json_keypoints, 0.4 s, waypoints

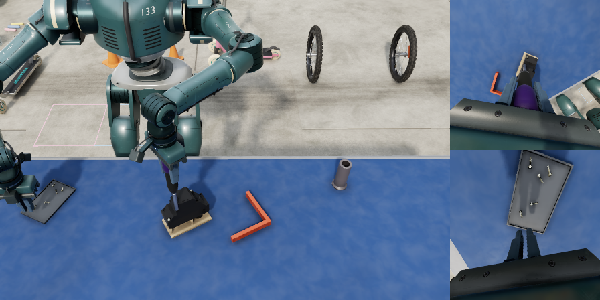R 515 -310 51, 0 0 -100, -7 100 0, 9. L 563 144 258, 1 1 -100, -79 -62 -1, 35. Base. Camera 1233 290 1035, -69 -1 -72, 0 100 -1
{"right": {"points": [515.5, -309.7, 171.1, 516.4, -324.5, 51.1, 514.3, -295.4, 51.1]}, "left": {"points": [562.1, 142.7, 377.5, 541.2, 126.9, 257.2, 584.6, 160.9, 257.9]}, "base": [0.0, 0.0, 0.000]}

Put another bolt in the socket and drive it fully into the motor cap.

{"right": {"points": [516.1, -309.6, 170.6, 516.9, -324.6, 50.7, 514.9, -295.1, 50.6]}, "left": {"points": [562.0, 143.6, 371.2, 555.4, 137.9, 251.1, 571.2, 150.2, 251.4]}}
